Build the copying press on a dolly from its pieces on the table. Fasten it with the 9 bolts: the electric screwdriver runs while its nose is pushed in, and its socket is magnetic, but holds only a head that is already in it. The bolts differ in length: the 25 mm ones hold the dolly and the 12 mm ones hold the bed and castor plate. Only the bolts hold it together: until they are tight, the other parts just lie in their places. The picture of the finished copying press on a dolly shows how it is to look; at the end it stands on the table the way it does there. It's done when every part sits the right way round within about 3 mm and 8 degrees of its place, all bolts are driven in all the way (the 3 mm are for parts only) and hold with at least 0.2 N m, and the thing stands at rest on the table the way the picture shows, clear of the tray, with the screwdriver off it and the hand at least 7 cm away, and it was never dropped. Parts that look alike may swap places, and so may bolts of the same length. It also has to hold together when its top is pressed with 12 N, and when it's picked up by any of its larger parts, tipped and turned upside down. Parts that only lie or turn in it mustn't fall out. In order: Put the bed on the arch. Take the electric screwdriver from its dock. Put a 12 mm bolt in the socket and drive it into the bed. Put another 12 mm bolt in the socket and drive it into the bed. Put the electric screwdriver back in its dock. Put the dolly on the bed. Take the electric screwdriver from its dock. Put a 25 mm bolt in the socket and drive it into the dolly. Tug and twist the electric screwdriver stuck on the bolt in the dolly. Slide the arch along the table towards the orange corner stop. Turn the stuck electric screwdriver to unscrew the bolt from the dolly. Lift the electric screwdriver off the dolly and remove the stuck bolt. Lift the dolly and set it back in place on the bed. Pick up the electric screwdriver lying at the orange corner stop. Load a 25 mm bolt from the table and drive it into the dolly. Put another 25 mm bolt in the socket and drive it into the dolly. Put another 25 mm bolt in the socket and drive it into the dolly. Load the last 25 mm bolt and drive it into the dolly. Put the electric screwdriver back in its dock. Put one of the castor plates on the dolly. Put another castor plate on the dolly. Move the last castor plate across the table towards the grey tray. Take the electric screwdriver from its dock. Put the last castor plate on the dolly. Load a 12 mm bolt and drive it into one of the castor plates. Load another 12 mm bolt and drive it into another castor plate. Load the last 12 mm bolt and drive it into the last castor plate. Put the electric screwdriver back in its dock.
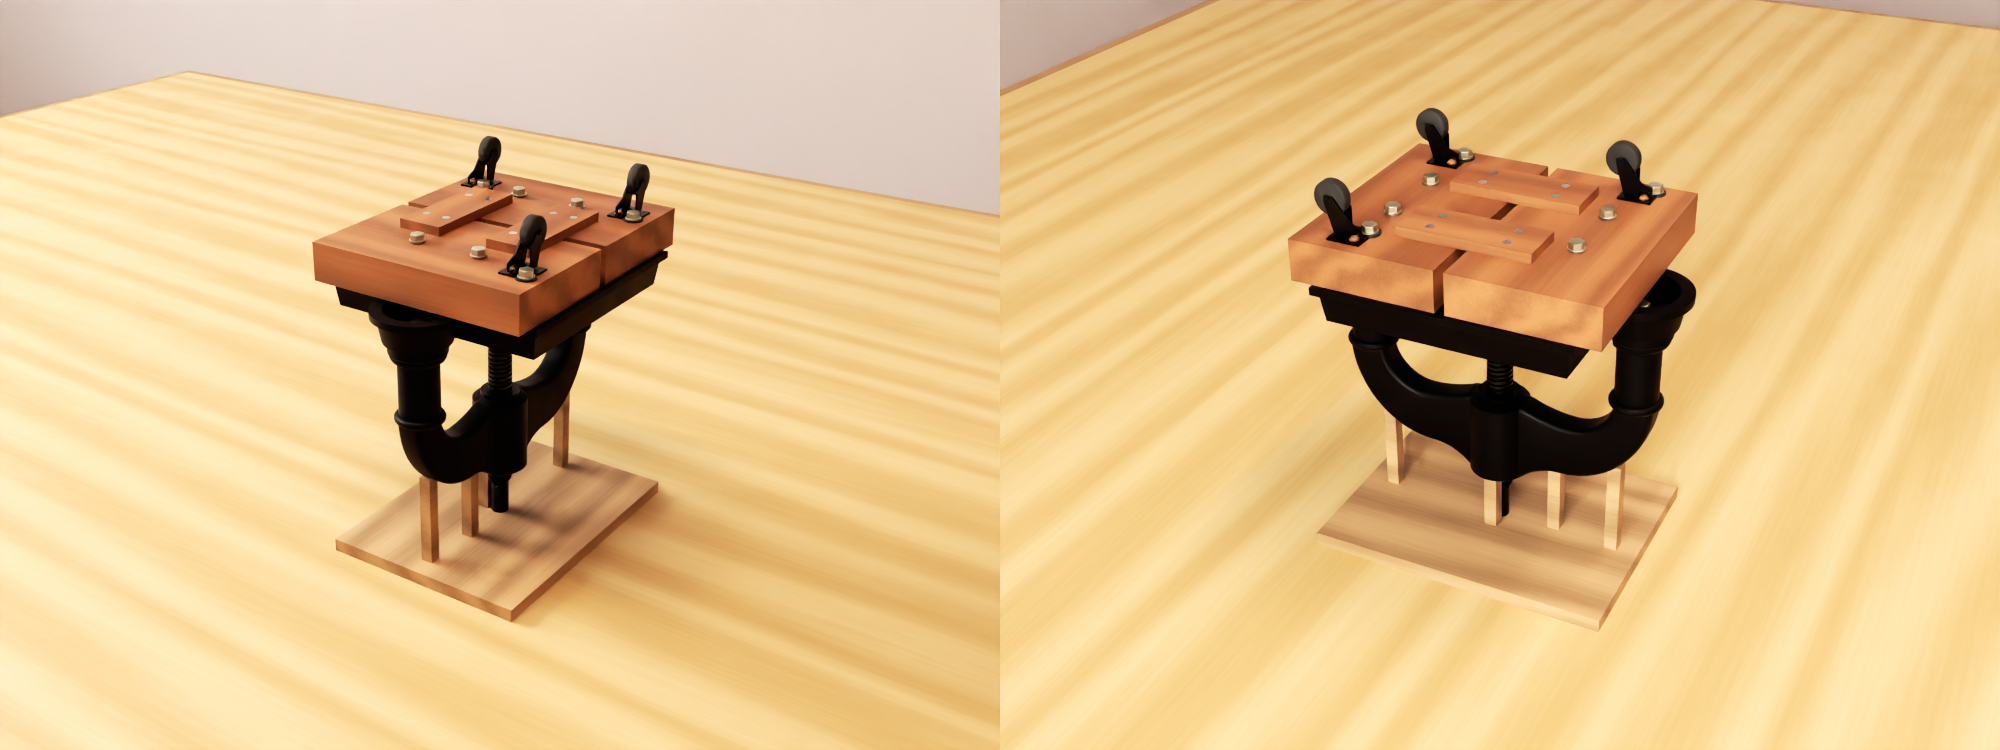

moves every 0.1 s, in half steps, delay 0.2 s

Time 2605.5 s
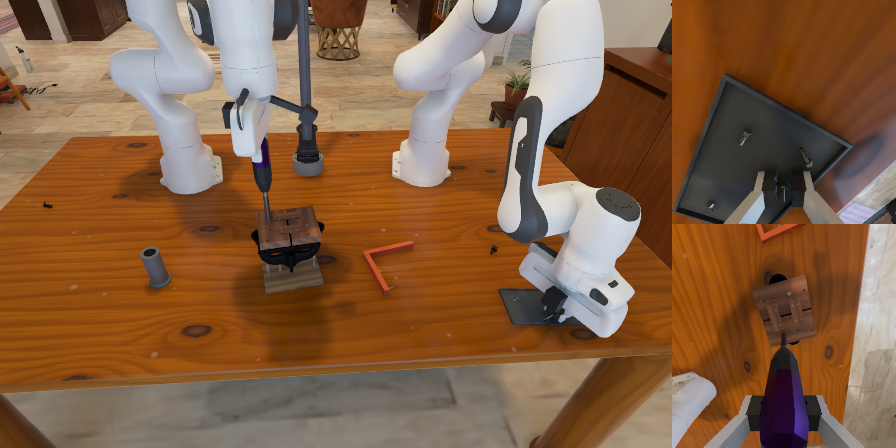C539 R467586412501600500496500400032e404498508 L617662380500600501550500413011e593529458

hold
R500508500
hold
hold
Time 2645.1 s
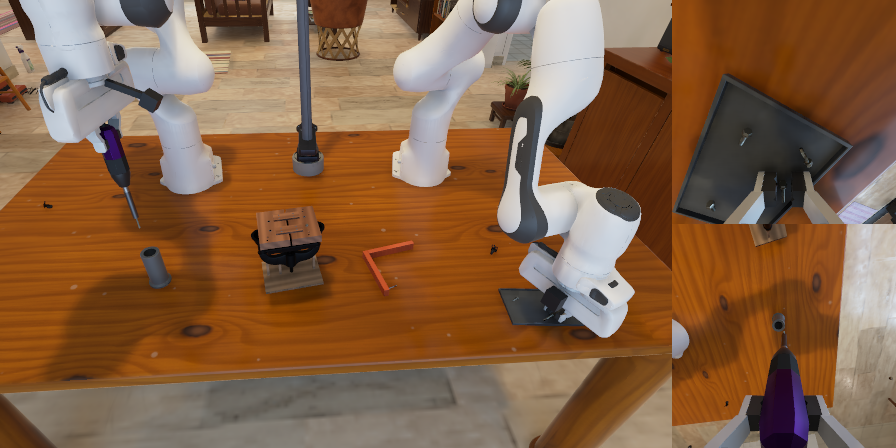C539 R405576403501600495497495400032e397499523 L617662380500600501550500413011e593529458

L494476500500508500540
L487468501500514500540
L479460502500520500540
L467458504500528500540
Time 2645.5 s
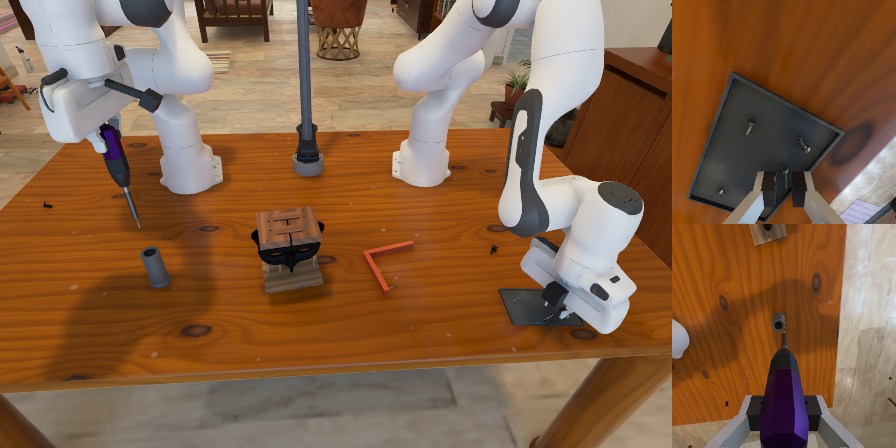C539 R405576403501600495497495400032e397499523 L616656380500600500544500410027e592526461

L460456506500532500538
L455460509501534501500
L451464510501536501500
L446468509500536500500
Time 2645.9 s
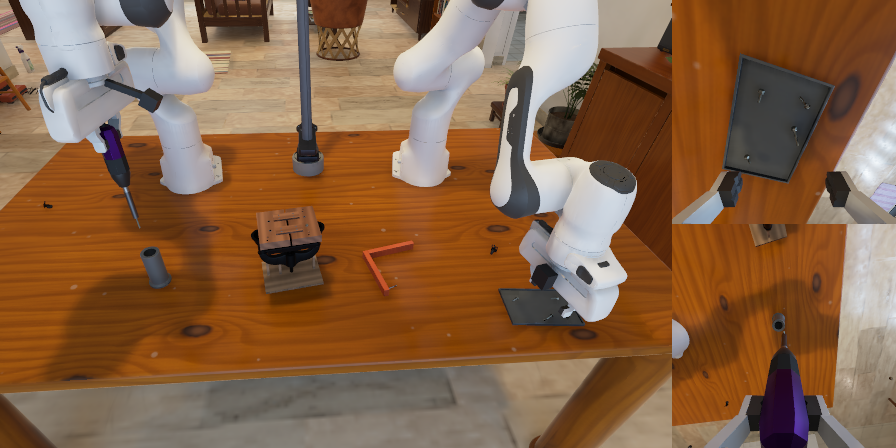C539 R405576403501600495497495400032e397499523 L608647382500600500523500403080e589519467

L445472507500536500500
L445476510501536501500
L445476513501536501500
L439478513500536500500
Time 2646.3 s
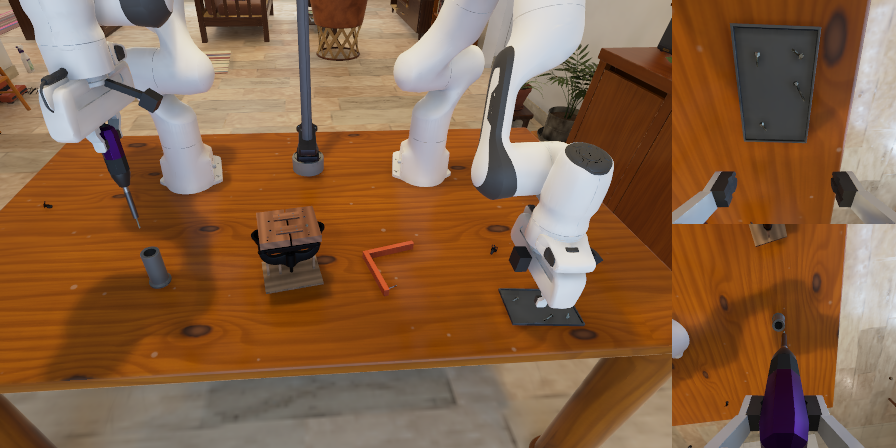C539 R405576403501600495497495400032e397499523 L596641384500600500495500400080e586514472

L438480512500536500500
L439480510501536501500
L442478507501536501500
L442480510500536500500
